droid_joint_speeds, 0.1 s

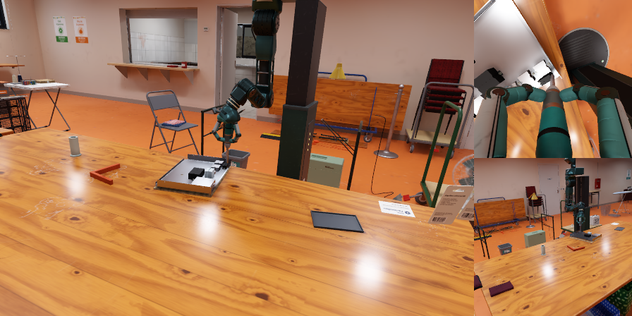R joints -92 -15 129 -31 -87 -134, 130 238 126, 1 -2 -100, -77 -64 0, 24, tips 0 -20 136, 17 10 136, -17 10 136. Torso joints 750. Base. Camera -408 1351 494, 38 -86 -34, -91 -42 5

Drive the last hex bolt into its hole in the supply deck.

[-0.01, 0.03, -0.02, 0.00, 0.00, 0.01, 0.94, 0.000, 0.000, 0.000, 0.000, 0.000, 0.000, 0.000, 0.000, 0.000, 0.000, 0.000, 0.000, 0.00]
